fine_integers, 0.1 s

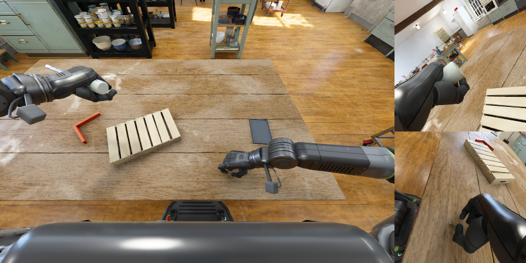R 241 -130 781, -16 6 -99, 34 94 0, 3, tips 18 34 107, 18 61 108, 6 43 74, -10 40 66, -21 39 59. L 420 275 1034, 35 -24 -90, -74 51 -43, 0, tips 35 -63 103, 20 -37 69, 5 -35 69, -9 -31 64, -22 -30 62. Base. Head 0 53. Camera 101 1 1327, 53 0 -85, 0 -100 0
24123,-13015,78126,-5071,-29271,-413,294,1761,3406,10657,1801,6071,10761,648,4327,7424,-994,4036,6616,-2084,3889,5923,41961,27453,103378,-13398,25470,-5689,0,3487,-6330,10279,1979,-3666,6881,542,-3518,6875,-905,-3133,6431,-2167,-2992,6232,0,0,0,12,9308

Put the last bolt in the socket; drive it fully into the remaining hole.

24022,-12970,77972,-5069,-29273,-414,292,1764,3413,10657,1770,6051,10745,644,4339,7448,-996,4042,6547,-2154,3898,5881,41930,27470,103474,-13387,25474,-5627,0,3402,-6526,10171,1995,-4565,5578,522,-4613,5875,-1027,-4327,5361,-2168,-4102,4647,2,2,-1,14,9308
